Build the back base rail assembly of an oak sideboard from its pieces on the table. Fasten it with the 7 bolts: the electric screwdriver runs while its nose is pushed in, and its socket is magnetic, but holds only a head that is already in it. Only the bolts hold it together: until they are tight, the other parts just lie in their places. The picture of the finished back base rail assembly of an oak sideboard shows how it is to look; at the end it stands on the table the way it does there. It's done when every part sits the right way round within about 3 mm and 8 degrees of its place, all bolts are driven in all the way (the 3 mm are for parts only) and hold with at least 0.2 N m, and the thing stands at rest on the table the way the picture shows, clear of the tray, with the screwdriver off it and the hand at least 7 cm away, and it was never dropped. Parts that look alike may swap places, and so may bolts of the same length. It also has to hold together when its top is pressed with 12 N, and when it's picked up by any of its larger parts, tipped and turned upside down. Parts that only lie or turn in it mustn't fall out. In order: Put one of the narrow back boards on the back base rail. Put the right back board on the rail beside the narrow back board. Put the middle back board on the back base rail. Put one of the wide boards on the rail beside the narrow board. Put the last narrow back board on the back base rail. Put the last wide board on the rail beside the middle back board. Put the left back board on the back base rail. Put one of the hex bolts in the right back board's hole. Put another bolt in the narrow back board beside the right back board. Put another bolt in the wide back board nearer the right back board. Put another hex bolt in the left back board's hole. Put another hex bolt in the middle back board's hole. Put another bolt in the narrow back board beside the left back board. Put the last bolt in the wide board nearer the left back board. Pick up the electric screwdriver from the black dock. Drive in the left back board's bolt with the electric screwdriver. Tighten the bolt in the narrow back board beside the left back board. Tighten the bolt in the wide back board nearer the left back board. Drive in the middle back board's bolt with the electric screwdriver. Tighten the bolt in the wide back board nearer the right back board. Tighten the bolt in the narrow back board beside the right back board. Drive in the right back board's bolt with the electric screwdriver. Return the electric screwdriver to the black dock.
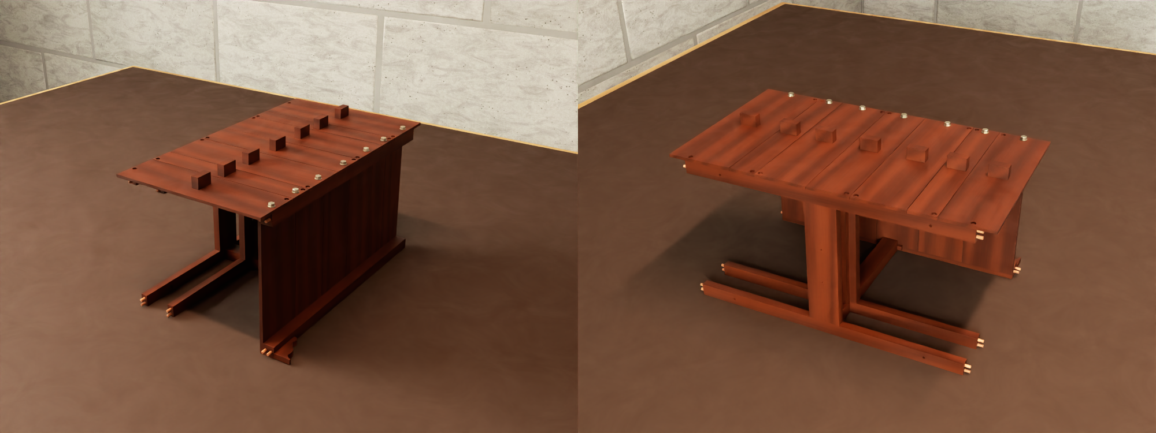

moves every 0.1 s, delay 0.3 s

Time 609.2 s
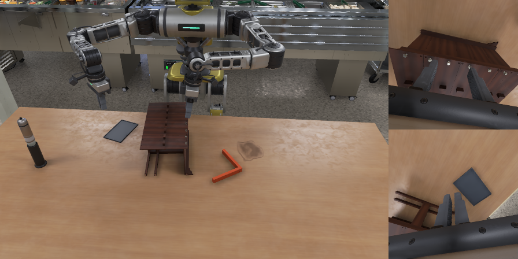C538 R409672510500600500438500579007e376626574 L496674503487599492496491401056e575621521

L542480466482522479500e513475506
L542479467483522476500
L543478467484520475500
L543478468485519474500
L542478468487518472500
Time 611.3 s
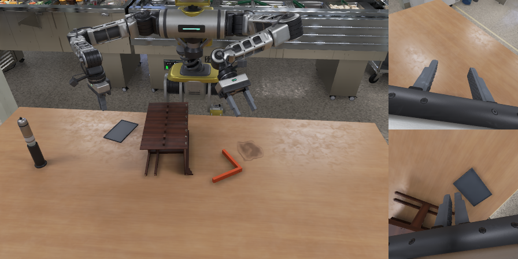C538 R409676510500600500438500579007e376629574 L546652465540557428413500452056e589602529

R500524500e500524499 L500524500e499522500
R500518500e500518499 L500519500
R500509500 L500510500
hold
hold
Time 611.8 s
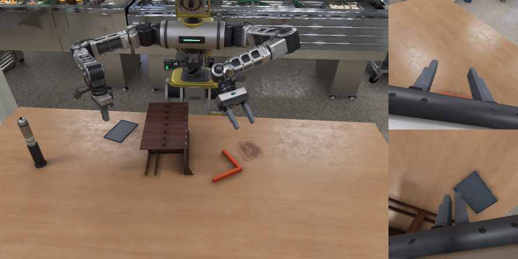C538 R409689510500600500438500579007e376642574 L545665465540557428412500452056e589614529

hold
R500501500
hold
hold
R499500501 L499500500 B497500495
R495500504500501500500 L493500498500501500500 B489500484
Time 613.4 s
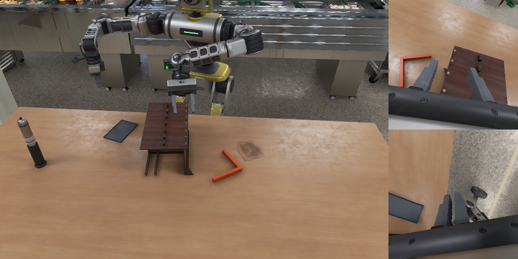C538 R382689597500600500480500598007e381639669 L485665495504557418400501495056e552616538

R504500486500497500500 L515501494500498501500 B467502454
R505500480500496500500 L521501492500496500500 B476501467
R506500475501495500500 L526501489500495500500e518496498 B486500480
R506501473501494500500 L528501489500495500500
R505501474500495500500 L527501490500495500500
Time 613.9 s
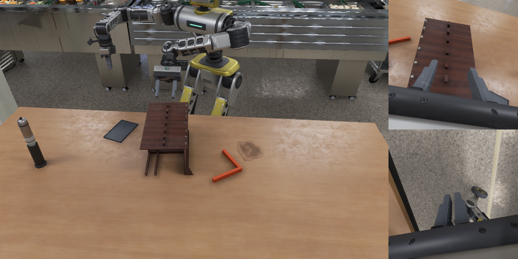C538 R387689636500600499496501600007e398640707 L471665519490557418401500512056e545616548

R504500479500496500500 L522501492500495500500
R503500489 L513500496
R502500497500499500500
L501500500
R500500499
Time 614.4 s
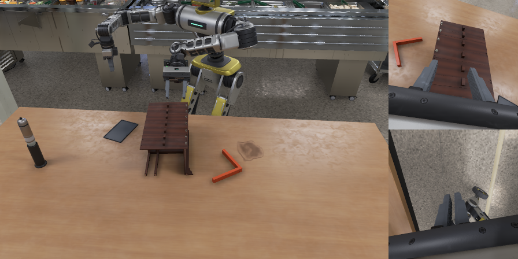C538 R390689627500600500489500599007e396643698 L483665516495557418400500505056e553615548

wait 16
R500500502 L498500501 B505500493
R498500508500502500500 L491500503500502500500 B513500481
R495501516500504500500 L480501505500504500500 B521499466
R494501523500505500500 L474501507500505500500 B529499454
R496500526500505500500 L473500510500505500500 B536498444
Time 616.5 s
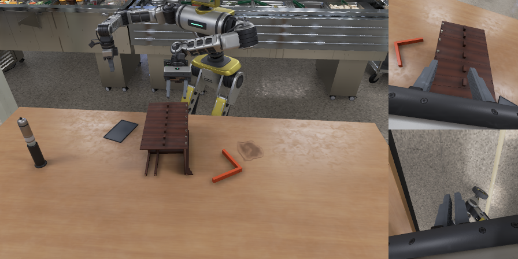C538 R389689629500600500491500600007e396643701 L479665517494557418400500507056e548615545

R499500522500505499500 L476500510500505500500 B541498436
R500501518500504499500 L480500510500505500500 B545497430
R500501515500503500500 L486500509500504500500 B547497427
R501500511500503500500 L491500507 B547497427
L495500504500501500500 B545497429
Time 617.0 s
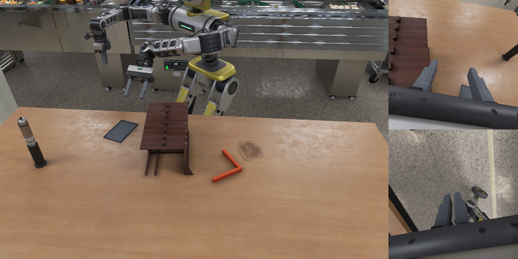C538 R372689654500600500520500598007e399640723 L426665521471557423407500536056e499616531

R500500500500500500500 L500500500 B541497434
R498500495500498500500 L505500496500499500500 B536498442
R496500490500497500500 L510499491500497500500 B531498452
R494499484500496500500 L513499485500496501500 B524499463
R492500481501496500500 L515500482500496500500 B515500476
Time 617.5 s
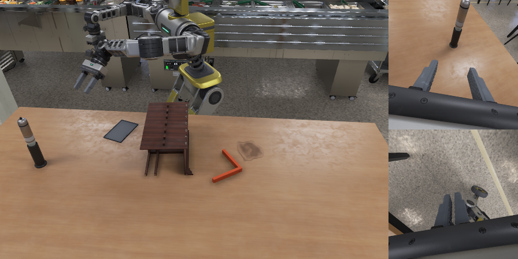C538 R359689680500600500548500588007e404640737 L372666537450557435421500561056e448616525

R492499478501495500500 L518500479500495500500 B506500490
R492499476500494500500 L519499478500494500500e515497488
R493500480500495500500 L516499481500495500500
R495500487 L510500489
R498500494 L504500495500499500500
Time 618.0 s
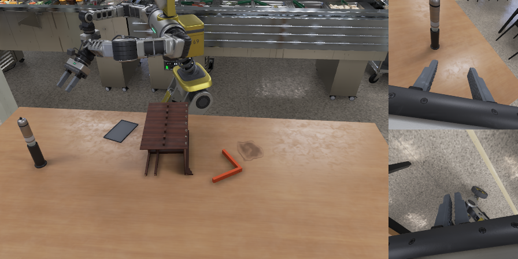C538 R351689679501600500549500587007e396643733 L362666536449557436422500563056e439615520

hold
hold
R500500500 L500500500
R500500500500499500500
L501500499
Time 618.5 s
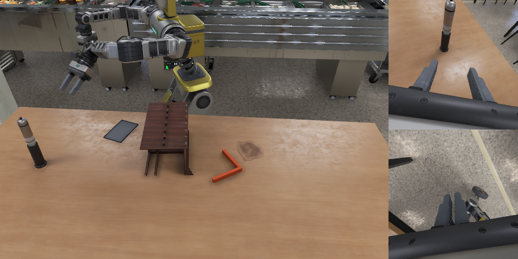C538 R350689674501600500546500589007e394644730 L366665531451557434420500560056e442615518

R500500500500500500500 L500500500
hold
hold
hold
hold
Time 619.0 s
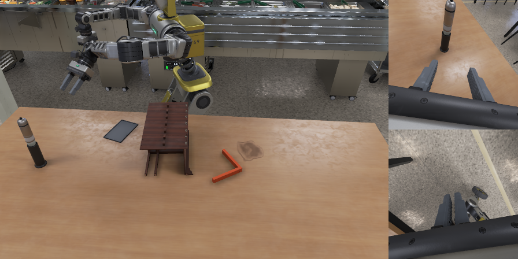C538 R350689674501600500546499589007e394644730 L366665531451557434420500560056e442615518

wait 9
L500500499
L499502495
L496505489500501500500
L493509480500503500500
L490512472500504500500
L487514465500505500500
L485516461500505500500
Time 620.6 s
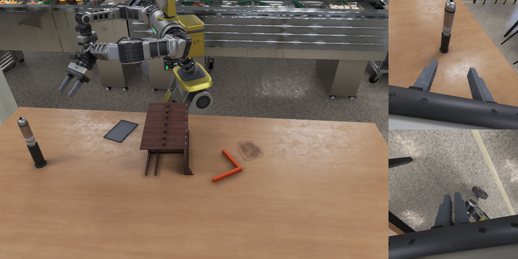C538 R350689674501600500546500589007e394644730 L364667528450557435421500561056e443616517

L485517459500505500500
L485517459500506500500
L485518460500506500500
L486517463500504500500
L487515470500503500500
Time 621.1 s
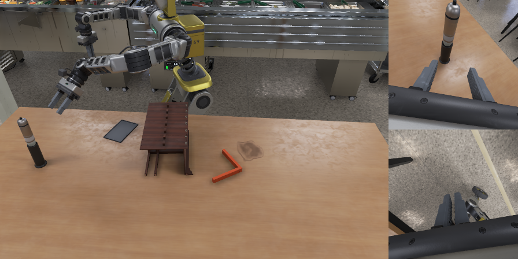C538 R350689674501600500546500589007e394644730 L356676505444557440427501568056e450623511

L489511478500503501500e496504501
L491508487
L494506493500501500500
L496505497
L497502498
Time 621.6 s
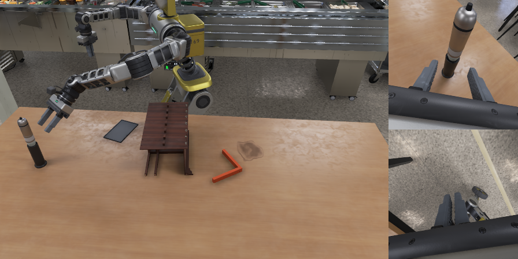C538 R350689674500600500546500589007e394643730 L350683490441557443431500572056e450627511

hold
hold
hold
L500500500
hold
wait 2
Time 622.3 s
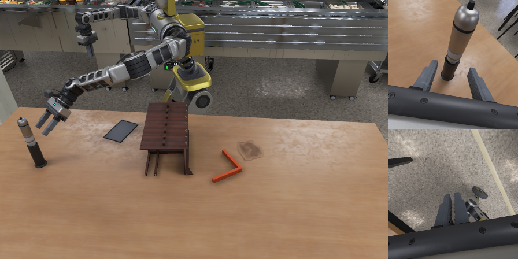C538 R350689674501600500546500589007e394643730 L349685489441557444431501573056e448628511

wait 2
L499500499500500500496
L495500496
L491501492500500500496
L487501488
L484501485
L481501485
L483501486
L488500489
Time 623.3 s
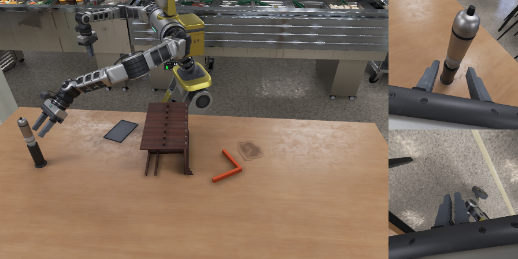C538 R350689674501600500546500589007e394643730 L344685485441557443431501573051e444629514

L493500493500500500503
L496499497
L499499499500500501495
L500500500
hold
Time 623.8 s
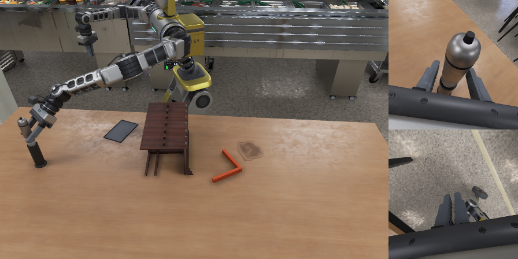C538 R350689674501600500546499589007e394643730 L337685479441558444431501573054e438632518

hold
L500500500500500500460
L500500500500500500460
L500500501500500500490
L500500501500500500490
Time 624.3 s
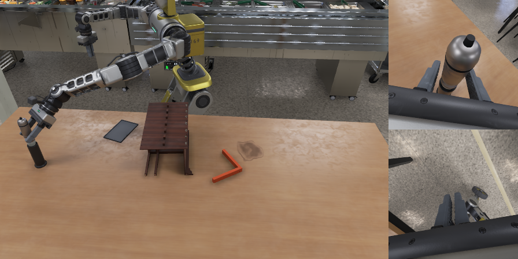C538 R350689674501600500546500589007e394643730 L337685479440557444431500573035e438632518

L500500501500500500490
hold
hold
hold
hold
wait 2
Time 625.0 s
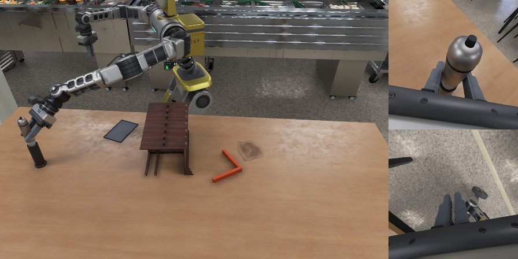C538 R350689674501600500546499589007e394643730 L337685479441557443431501573034e438632518

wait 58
L500498501
L500493501
L500484501
L500472500
L501464498500500500500
L500460499
L500458499e503479501
L500457499
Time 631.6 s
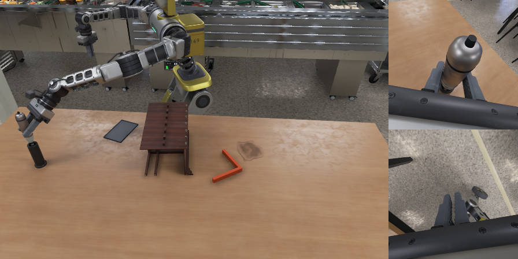C538 R350689674501600500546499589007e394643730 L337675479440557444431500573034e440627517

L501458500500499500500
L503460503500498500500
L508464510500496500500
L515469518500494500500
L522473524500491500500
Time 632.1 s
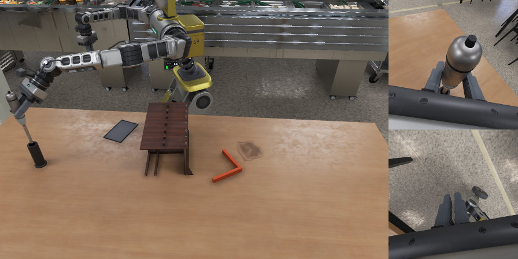C538 R350689674501600500546499589007e394644730 L338653479441558443430500572034e442617518

L526478528500489500500
L528480531500488500500e508480501
L529481532500487500500
L528482530500488500500
L523486527500490500500
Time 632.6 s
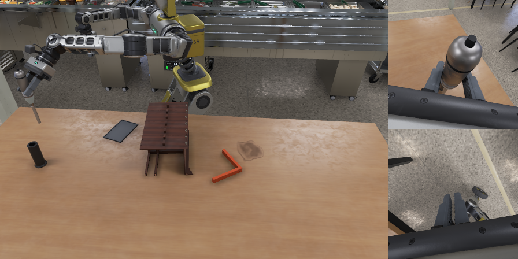C538 R350689674501600500546499589007e394643730 L349639492452558434419500559034e447607517

L517489520500492500500
L512492513500494500500
L507496507
hold
hold
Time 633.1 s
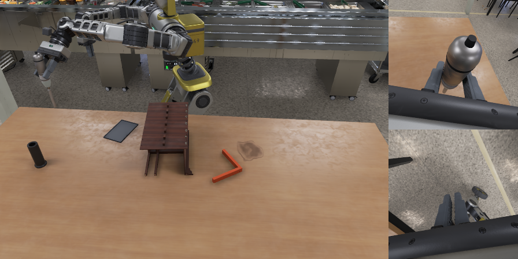C538 R350689674501600500546499589007e394643730 L361632505463558427411500545034e448601519

L500499500
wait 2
B498500501
R500500499 L501499500 B492500502
R500500498 L503499499499499500500 B482500504
R500499497 L505498497 B471500507
R500499496500499500500 L507498496500499500500 B462500510
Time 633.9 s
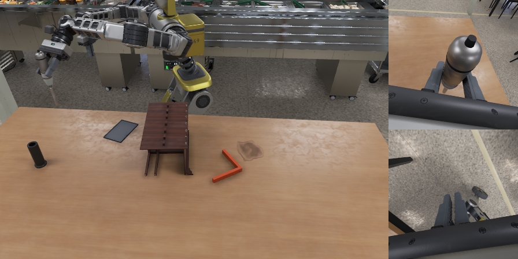C538 R350689674501600500545499589007e395643730 L362632505464558427410500544034e450601520

R499499495500498500500 L507498496 B454499512
R499499495 L506498496500499501500 B447499514
R500499496 L505498497 B441499515
R500499497500499501500 L505498497500499500500 B437499516
R500500497 L504499498e502496501 B434499517
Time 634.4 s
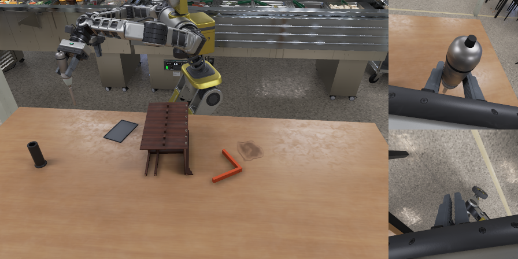C538 R366689674501600500541499591007e410643732 L387632506468558425408500539034e477601525

R500500497 L503499499 B433499518
B433499518
L501499500 B435499517
R500500501 L499499501 B439499516
R500501502 L498499502 B444499515
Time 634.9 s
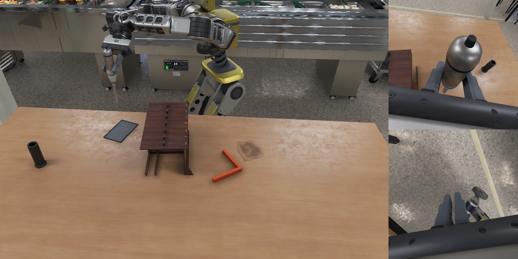C538 R397689678500600501534499594007e436644740 L430632512474558423405500532034e519601538

R500501503 L497500502 B450499513
R500500503 L496500503 B457500511
R500500504500501499500 L495499503 B466500509
R500501504 L495500503500501500500 B475500506
R499501505500502500500 L494500503 B485500504
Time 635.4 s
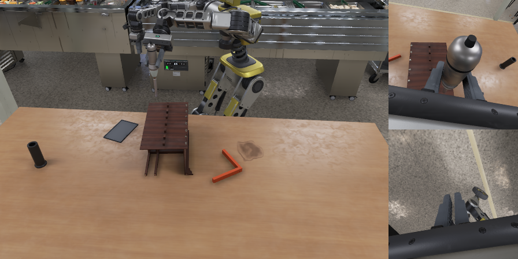C538 R423689685500600500528500596007e459644749 L466632522478558421404500527034e550600552

R500500506 L493500504499501500500
R500500505 L493500504500501500500
R500501503 L495500503500501500500
R501500503500501500500 L498499502500501500500
hold
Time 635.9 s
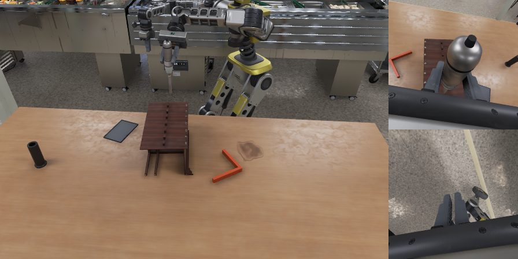C538 R432689690500600500529500596007e465643753 L474632526478557421404500527034e556600556

R500500500
hold
hold
hold
hold
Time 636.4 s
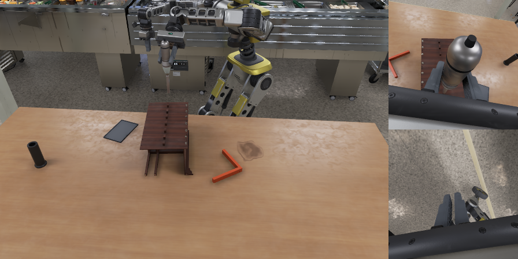C538 R432689691500600500530499595007e466643754 L472632527477557421404500528034e556600556

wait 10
B502500501
R500500498 L503499499 B509500508
R498500491500498500500 L509500494500498500500 B520500519
R497501483500496500500 L516501488500496500500 B533501530
R497501479500496500500 L521501485500495500500 B544502540
R498500479501496500500 L523500487500496500500 B553502549
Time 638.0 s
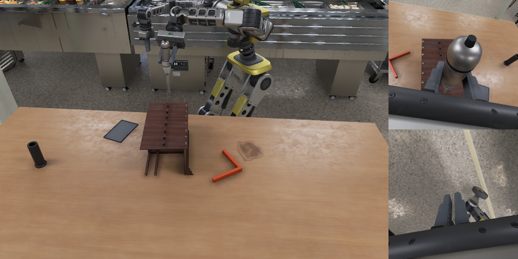C538 R429689687500600500528500596007e459643748 L474632524479557421403500526034e557601553

R499500481501496500500 L522499490500496500500 B559503555
R500500485500496500500 L517500494500496500500 B562503557
R500500490 L512500496 B563503558
R501500496 L506499499 B561503557
L501498500 B556503553
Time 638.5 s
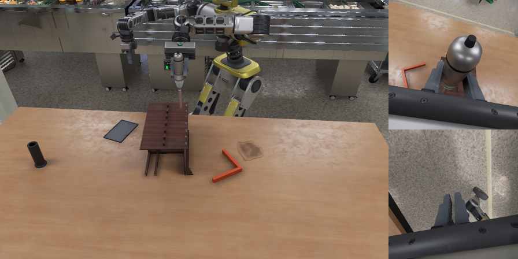C538 R407689637500600501503499600007e421645700 L491632490499557418400500501034e564602535

R500499504 L495499502 B549503545
R499499510500502500500 L489498503500502500500 B540502537
R497500515500504500500 L482498503500503500500 B529501527
R495500519499504500500 L478498504500504500500 B516500516
R493499522499504500500 L474498505499505500500
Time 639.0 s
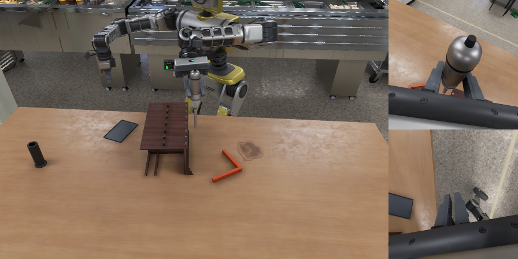C538 R393689591500600501483499599007e397645662 L503632463515557420402500481034e566602522

R494498521500504500500 L474497506499505500500e482495501
R496499516500504500500 L480497505500504500500
R498501508 L489499501
R499500503 L496500500
hold
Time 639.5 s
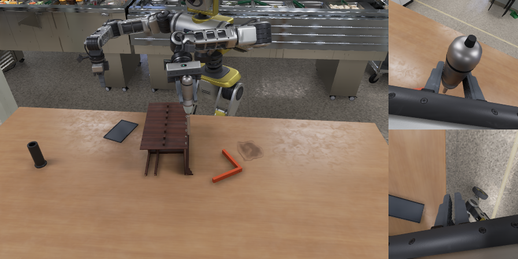C538 R387689588500600501486499599007e392644660 L494632457513557419401500484034e557600518

R500500501
hold
hold
hold
hold
hold
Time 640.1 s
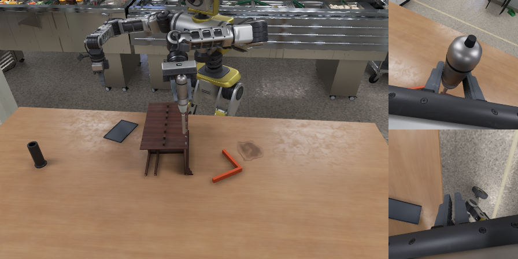C538 R387689589500600501487499599007e392643660 L492632457512558419401500485034e556600518

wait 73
R502500498500499500493 L501498502
R505499495499495499500 L504497504
R511498488497490497500 L510493508
R519496480495484496500 L518489514
R527495473493477495500 L526485519
R533493466491472494500 L532483523
R536492462490469494500 L534481526
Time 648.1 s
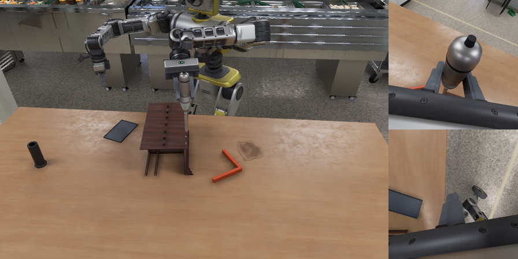C538 R392689584504600497473504596000e391644657 L497629461512558419401500485034e561600519

R536491461489468495500 L535480528e534497511
R536491461487468495500 L534481528
R537491461486468496500 L534481528
R537491461485469497500e506504471 L534482528
R538491461483469498500 L533484528
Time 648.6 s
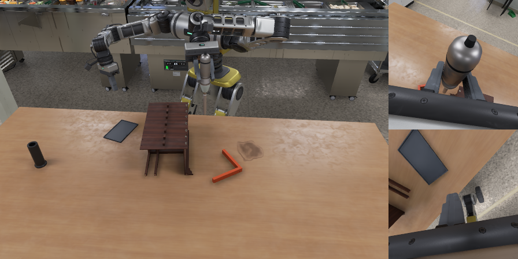C538 R411684564520597485427525563000e392648642 L514620475512557419401500486034e579599524

R538492461482470499500 L527487528
R538494460482470499500 L515493528
R537493460481471500500 L501500527500500499500
R537491460479472501500 L487509527e489487502
R537490460478473502500e515504471 L476516527e480477504
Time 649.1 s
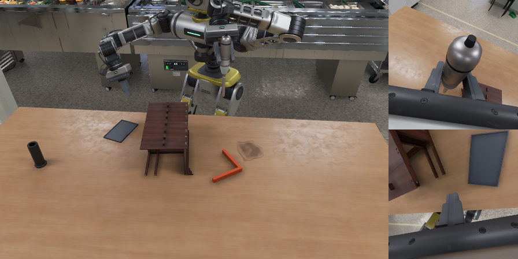C538 R432680542537589473408539502000e397652625 L529613490512558419401500486034e592601529

R537490460477474503500 L469520526500500500500e472471505
R536491462476475504500 L467522526e465470505
R534493464476476504500 L466524526e460471506
R530496468479479503500 L466524526e455473508
R523501474483484503500 L467523526
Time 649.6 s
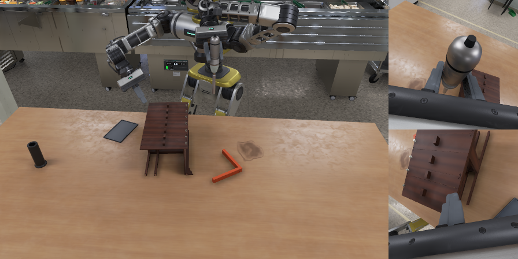C538 R453675521551577461422524443000e407654609 L516622504512557419401500486034e579589531

R516506482488490503500 L468522526e452483509
R508510490493495501500 L470521524e453483515
R503511496497498500500 L474519521
R500509500 L479517516
R500506500 L485515511
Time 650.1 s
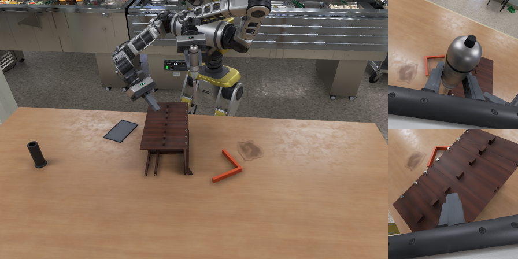C538 R464676509559567456440501420000e416658601 L498634518512557419401500486034e553577536

L492511506
L497507503
L500503501
L500501501e499498503
hold
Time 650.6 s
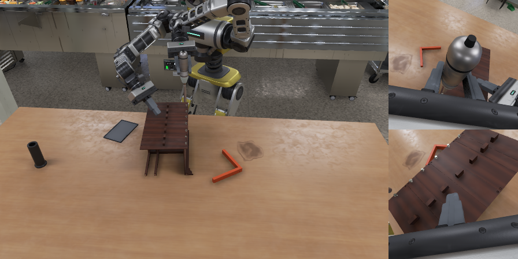C538 R464679508560567456440501420000e416659601 L491642523512557419401500486034e541578537

hold
hold
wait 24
R500503499
R499506497499500500500
R499507498
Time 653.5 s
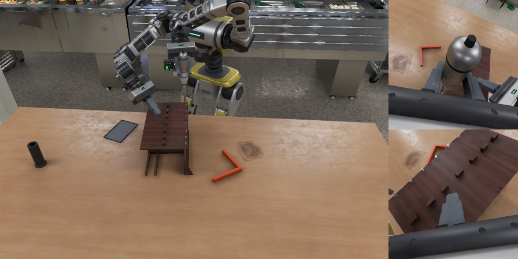C538 R464679508560567456440501420000e416659601 L491642524512557419401500486034e541577537

R499506499
R500505500
R500506500
R500507501 L500500500
hold
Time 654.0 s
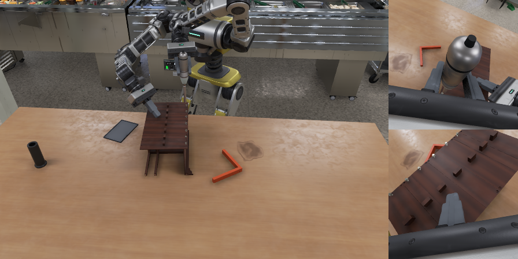C538 R464681507560566455440500420000e417660601 L491642524512557419401500486034e541577537

hold
hold
hold
hold
hold
hold
